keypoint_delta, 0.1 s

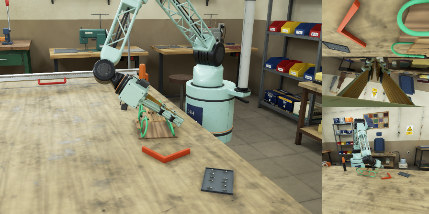R 70 436 1227, 84 54 -8, 8 2 100, 6. Base. Camera 547, 0 30 95, 100 -1 0

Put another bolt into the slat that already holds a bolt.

R460510540522464515519463503
